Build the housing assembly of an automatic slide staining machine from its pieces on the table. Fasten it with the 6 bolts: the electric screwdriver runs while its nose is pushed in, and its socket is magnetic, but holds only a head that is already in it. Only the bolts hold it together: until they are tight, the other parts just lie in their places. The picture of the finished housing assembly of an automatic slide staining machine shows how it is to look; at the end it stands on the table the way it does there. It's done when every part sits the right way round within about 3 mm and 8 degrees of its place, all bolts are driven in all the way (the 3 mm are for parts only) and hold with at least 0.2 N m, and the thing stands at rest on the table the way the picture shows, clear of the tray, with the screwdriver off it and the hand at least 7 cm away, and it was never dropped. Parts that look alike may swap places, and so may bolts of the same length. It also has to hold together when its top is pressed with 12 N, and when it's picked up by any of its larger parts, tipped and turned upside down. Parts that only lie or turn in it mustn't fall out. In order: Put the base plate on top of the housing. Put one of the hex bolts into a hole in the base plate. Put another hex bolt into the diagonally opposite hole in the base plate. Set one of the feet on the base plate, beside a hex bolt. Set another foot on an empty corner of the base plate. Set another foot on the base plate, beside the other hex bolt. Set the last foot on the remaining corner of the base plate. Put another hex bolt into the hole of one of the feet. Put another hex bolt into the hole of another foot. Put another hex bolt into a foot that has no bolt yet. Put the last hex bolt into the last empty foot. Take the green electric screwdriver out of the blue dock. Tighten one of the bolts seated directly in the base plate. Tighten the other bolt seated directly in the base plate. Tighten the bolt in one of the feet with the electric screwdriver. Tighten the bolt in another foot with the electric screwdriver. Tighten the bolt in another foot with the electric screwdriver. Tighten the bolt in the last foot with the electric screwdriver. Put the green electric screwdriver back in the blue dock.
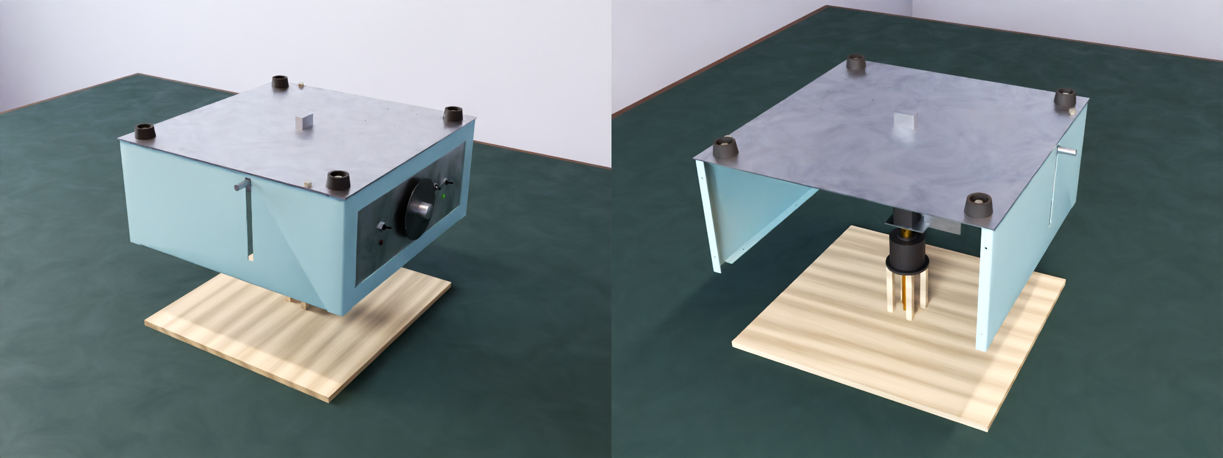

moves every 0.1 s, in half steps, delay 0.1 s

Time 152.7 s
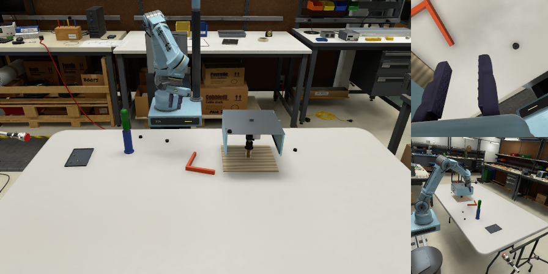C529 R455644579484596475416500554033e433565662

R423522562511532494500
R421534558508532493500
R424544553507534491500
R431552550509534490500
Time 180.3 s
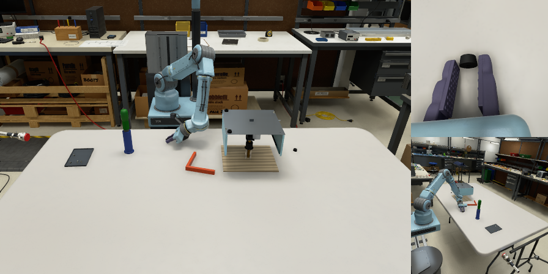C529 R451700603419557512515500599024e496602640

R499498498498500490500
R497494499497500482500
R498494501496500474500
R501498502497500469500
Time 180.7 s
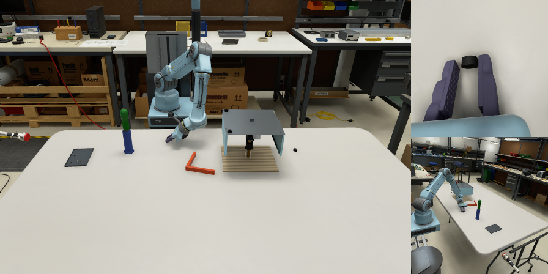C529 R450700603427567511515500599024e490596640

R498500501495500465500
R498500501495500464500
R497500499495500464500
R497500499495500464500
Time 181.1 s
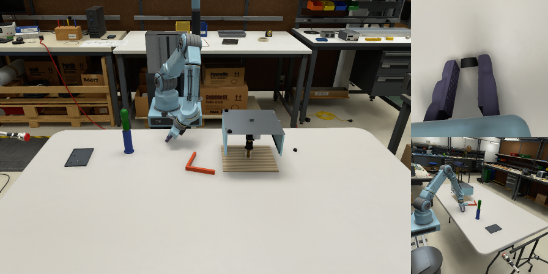C529 R450700603447584508514499599024e476587641

R498500501495500464500
R498500501495500464500
R498502501495502464500
R500502500495502464500
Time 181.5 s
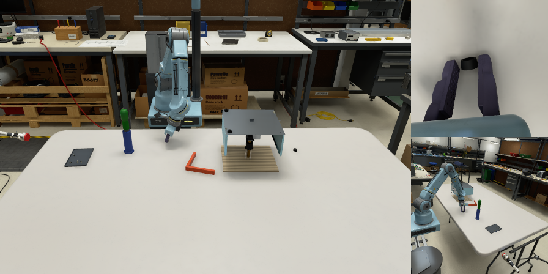C529 R450700603471596505515500599024e461580641

R500502500495500464500
R498500501495500464500
R496500501495500464500
R498500501494500462500
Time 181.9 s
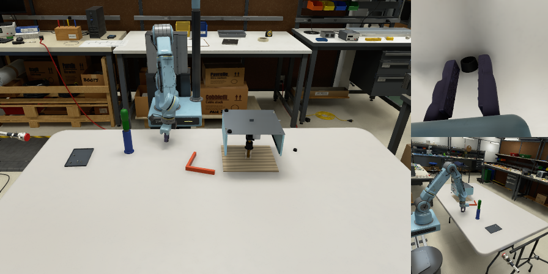C529 R450700603498600500514500599024e441577642

R500500500495500464500e399506500
R500500500497500463500e400512502
R500502500497500463500
R498502501494502462500
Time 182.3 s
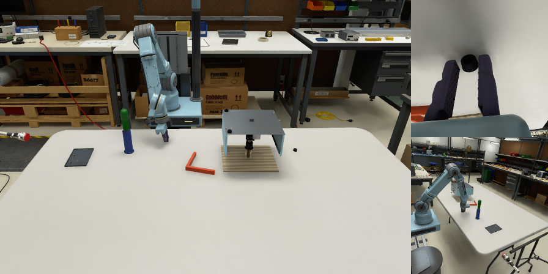C529 R450700603525597497514500599024e420580642

R498502501494502462500
R500502500495500464500
R500504500495500465500
R502504499497500469500
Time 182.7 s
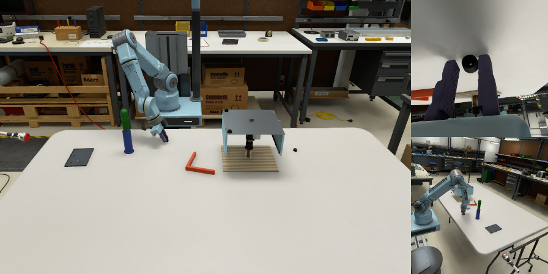C529 R449700603549587492515501599024e394590644

R502504499497500475500
R500504500497500482500e449538507
hold
R502502499
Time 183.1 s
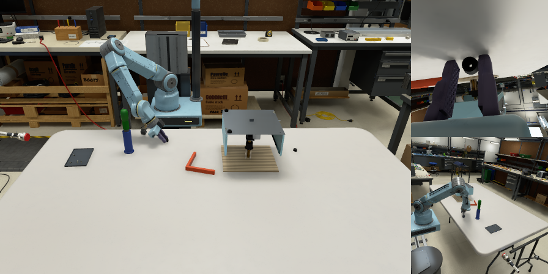C529 R449701603560579491515500599024e382598646

hold
hold
R500500500501500497497
hold
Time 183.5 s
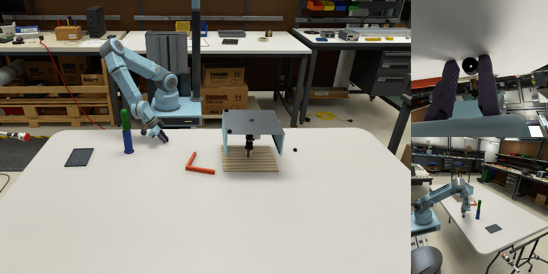C529 R450701603561579491515500599023e382598646

R500500500500500500500
R501500502499500503479
R500500500500500500500
R500500500
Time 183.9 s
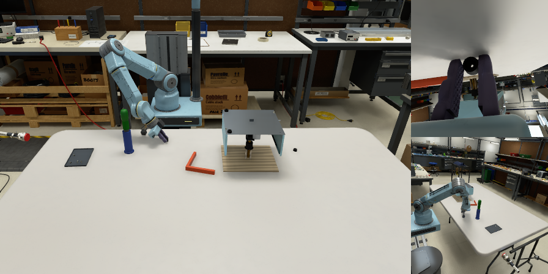C529 R450701603561579491515500599018e382598646

hold
hold
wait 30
R500496500
R500486500
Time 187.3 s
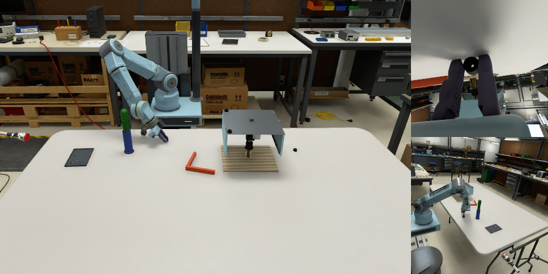C529 R450701603561579491515500599018e382598646

R500478500
R500480500
R506480498500496504500
R513472495501492515500
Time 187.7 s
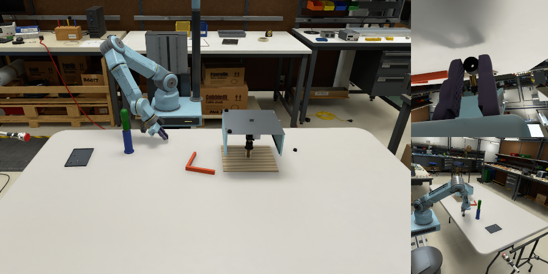C529 R450696603560579492514500599018e384594648

R526464490503484525500
R540458487503476535500e618434489
R547456482501472542500
R549452483498472546500
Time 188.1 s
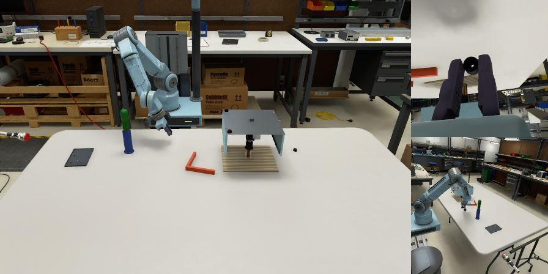C529 R458688600540592501498500600018e408580646

R549452483496472545500
R547452484493470543500
R547452482491470544500
R550452481489470545500
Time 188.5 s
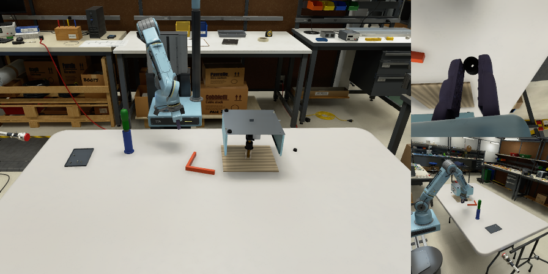C529 R468677597507600501476500597018e434572649

R553452482486470546500
R551454483483470545500
R552454480480468544500
R554456479478468543500
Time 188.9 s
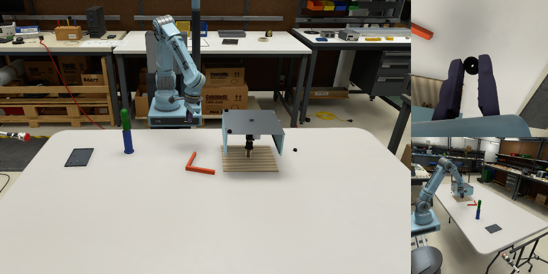C529 R480666593475596487454500589018e452570653

R552456480477470541500
R553454482474468540500
R553454482471468537500
R553452482468470534500
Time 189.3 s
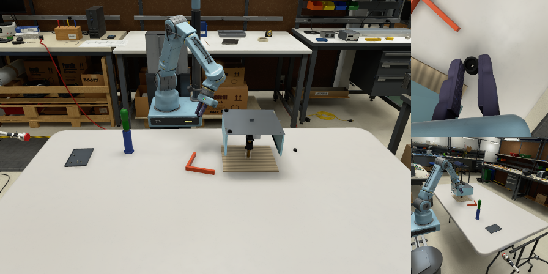C529 R491656588455580461435500576018e466571657

R554452479468470534500
R549456483469472531500
R542462486469474527500
R532470490475480518500
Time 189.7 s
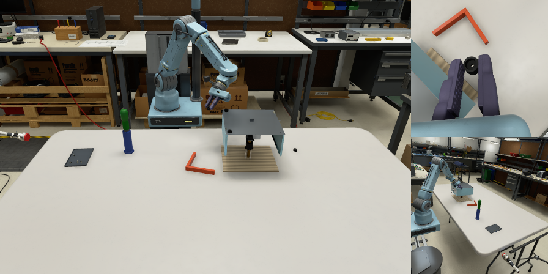C529 R502646585450557434420500560018e475572662

R522480491483486513500
R511490496492492507500
hold
hold
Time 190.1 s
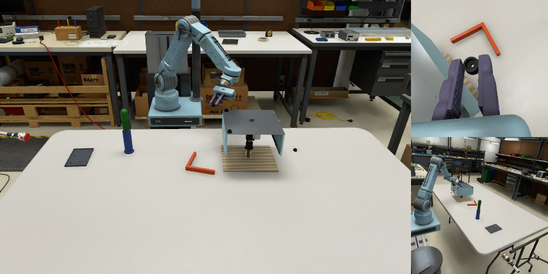C529 R505643584452548427416499555018e477572663

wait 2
B500503500
B500510500
B500521500
B500533500
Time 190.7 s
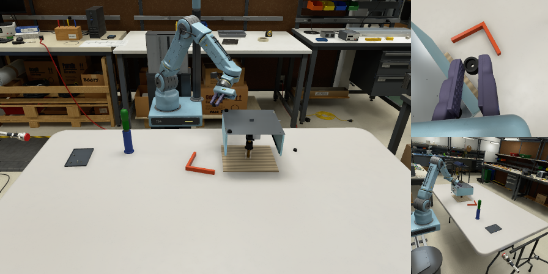C529 R508643584452548427416499555018e482572663

B501543500
B501551500
B499556500
B500561500
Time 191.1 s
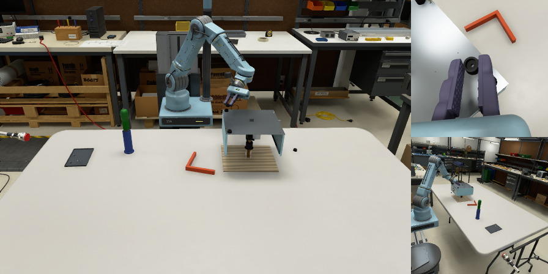C529 R528643584452548427416499555018e503572664

B501562500
B500562500
B500561500
B500556500
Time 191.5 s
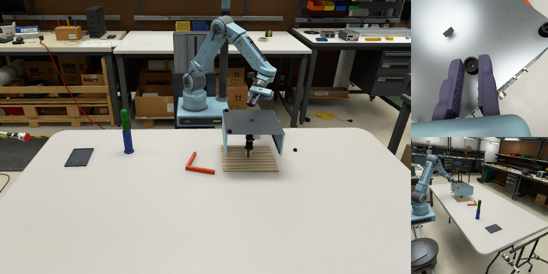C529 R556643585452548427416499555018e531572664

B500550500
B500541501
B500533500
B500522500
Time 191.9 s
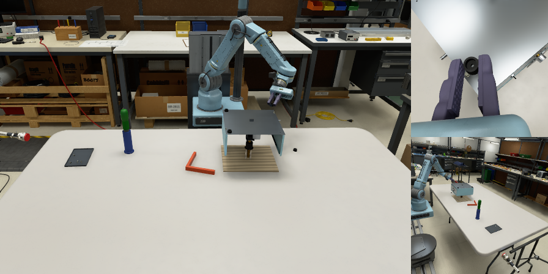C529 R577643585452548427416499555018e550572665

B500511500
hold
hold
hold
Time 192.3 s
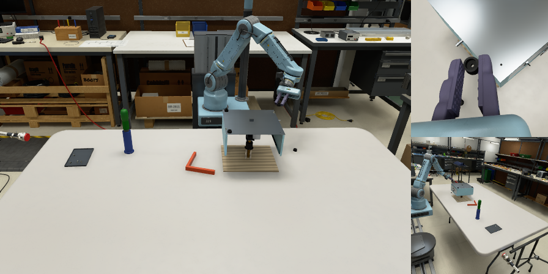C529 R581643585452548427416499555018e553572665

hold
hold
hold
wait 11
R487506505
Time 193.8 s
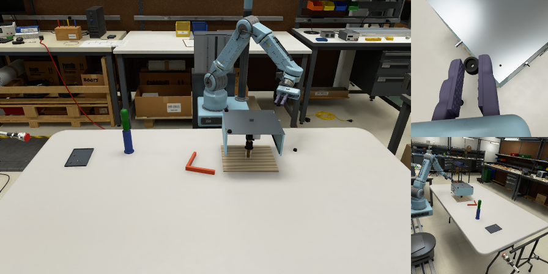C529 R581643585452548427416499555018e553572665

R472514511502500499500
R466520513
R470524511501500497500
R479524508
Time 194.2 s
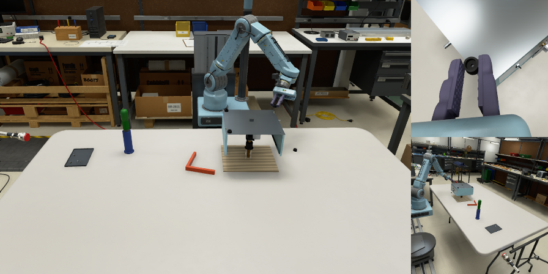C529 R575646588452549427416499555018e550570665

R491522505502500499500
R499516503
hold
hold
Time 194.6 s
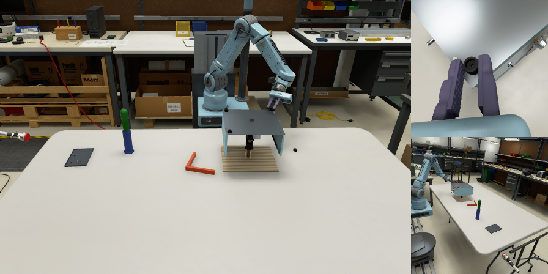C529 R573650589453550428416499555018e550571665

R500500500
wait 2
R500504500
R500510500
R498512501
R498508501
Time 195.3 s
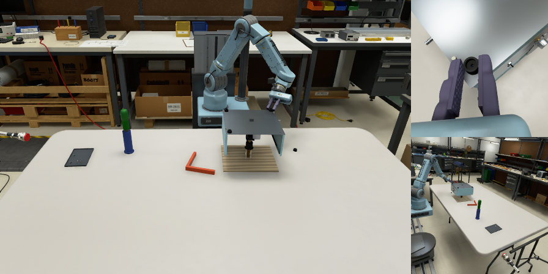C529 R573652588453550428416500555018e551571664

R500500500
hold
hold
hold
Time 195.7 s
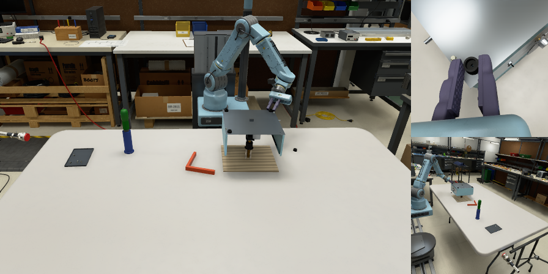C529 R573652588453550428416499555018e551571664

hold
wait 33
R500500500500500500515
hold
R500500500500500500506
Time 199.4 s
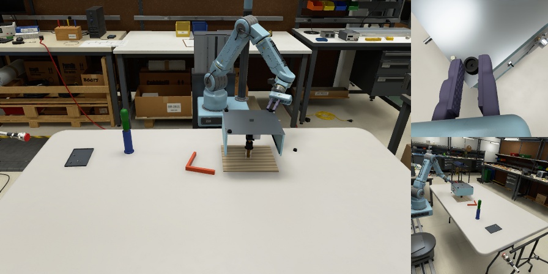C529 R573652588453550428416499555025e551571664

R498492501
R497484503500500500493
R507472497505498496500
R525464488512496491500
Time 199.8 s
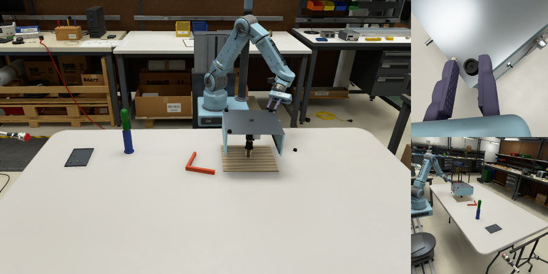C529 R573649589453551428416499554026e549570666

R546480480524494484500
R563510474535490478503
R562540472542488475500
R553558476545488477503
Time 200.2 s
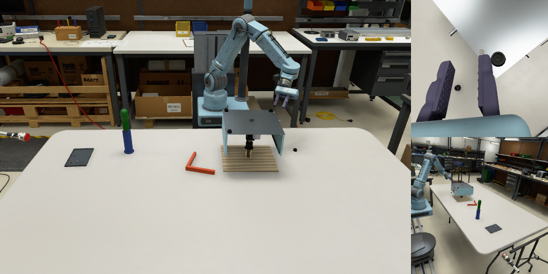C529 R584648584465570438413500549029e547573659

R545572478545488477500
R542582480545488477500
R540586482545488478500
R542586486544488481504
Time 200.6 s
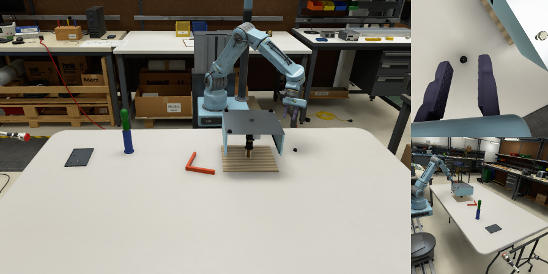C529 R594664580483591463409499541032e546584643

R538578488540490482500
R532570488539490483500
R525556488532492488500
R520542490524494491500
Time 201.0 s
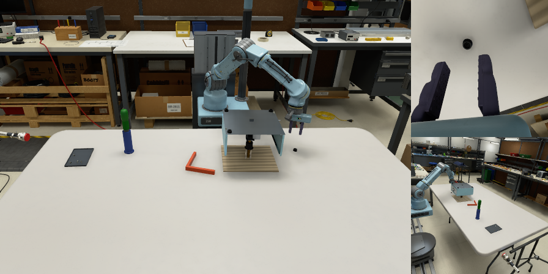C529 R602680577497600491406500533036e546600628

R513524495513498495500
R504510499506500498500
hold
hold
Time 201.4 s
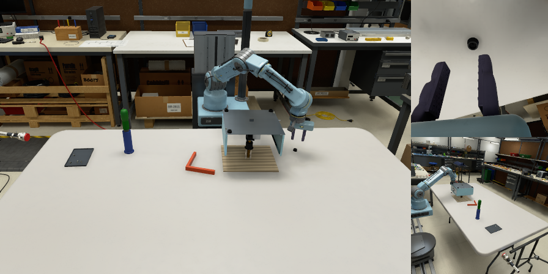C529 R604684576500600500405500532036e546604625

hold
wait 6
R500500500498500501500
R503504501493500503500
R503510503487500505503
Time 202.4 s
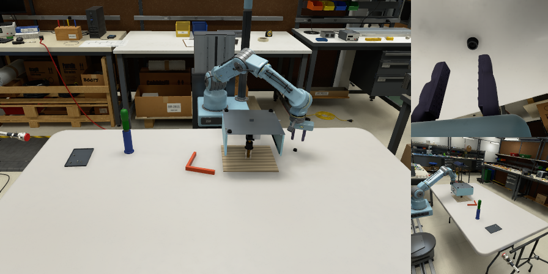C529 R604684576499600499405500532036e547604626

R503514503479500506503
R503518503473500508493
R504520505470500511500
R502522506468500512500e532484527
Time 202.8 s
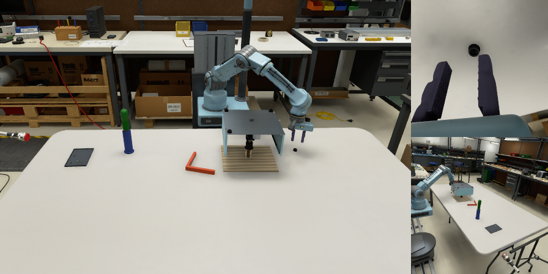C529 R605688576494598483405500532032e552600631

R501522504468500510500
R501524504469500510497
R505522507469500510500
R503522507470500511500
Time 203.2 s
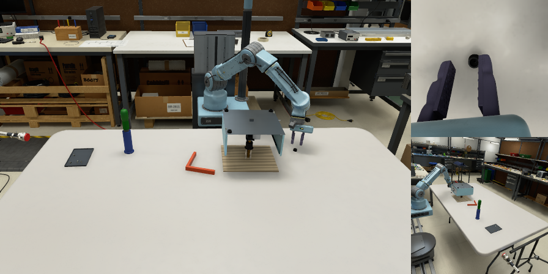C529 R605693577486591460405500532029e560598637

R504524505476498509500
R503526503483498506500
R501528502491500504500
R501526504496500501503
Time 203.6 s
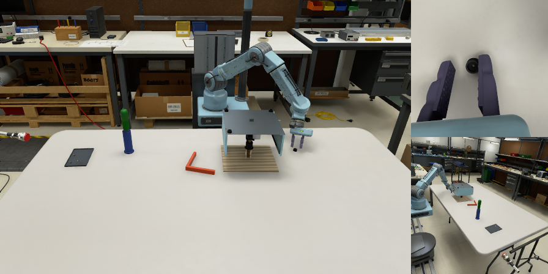C529 R606698578482582446405500531029e568600641

R501516502
R500504500500500500495
hold
R500500500500500500494
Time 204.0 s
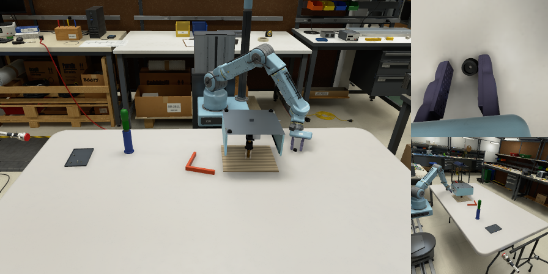C529 R606701579482582446405499532028e569601641

hold
R500500500500500500479
hold
hold
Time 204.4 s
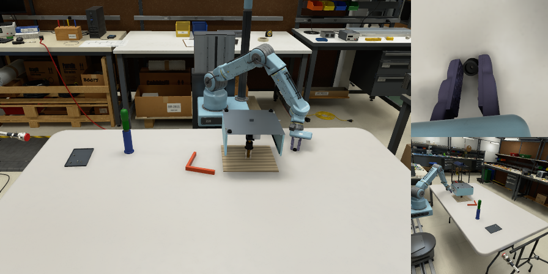C529 R606701579482582446405500531019e569601641

hold
hold
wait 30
R500494500
R502484499
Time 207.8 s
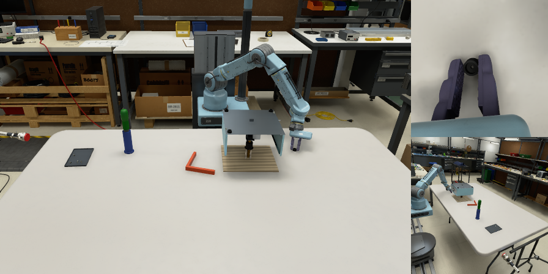C529 R606701579482582446405499531018e569601641

R501480497
R499482498
R497478497
R495466493
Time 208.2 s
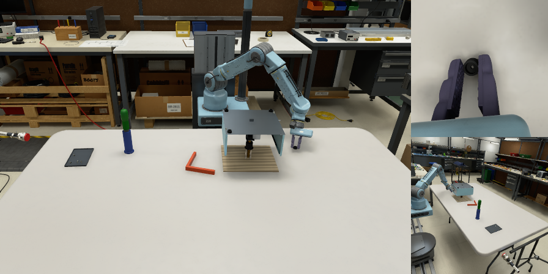C529 R606697578482582446405499531018e568599642

R490452480
R482436468
R475426462500498500500
R474422461
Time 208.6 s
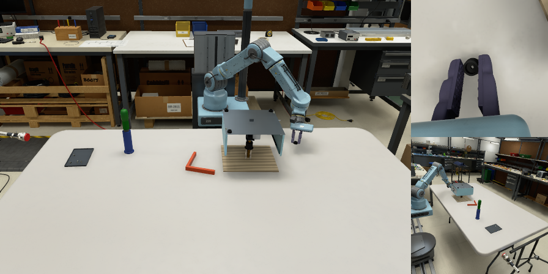C529 R603685573482582446405500531018e561593642

R474420459
R475418458500498500500
R478422459
R477422457500498500500
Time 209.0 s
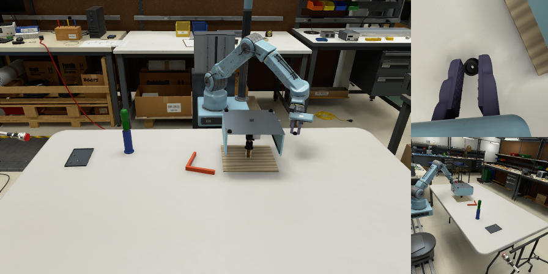C529 R597667564483582445404500530018e554588643

R473424451500498500500
R471428447
R469438441500498500500
R463448437
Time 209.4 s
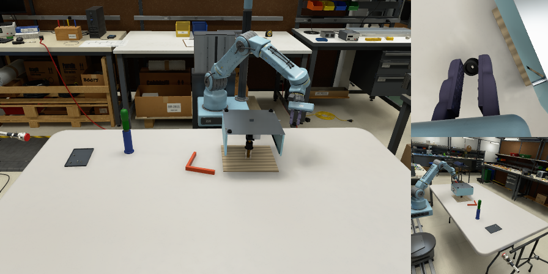C529 R591651553483582445404500529018e548587640

R460464434500498500500
R460484434
R466496438499498498500
R475502452
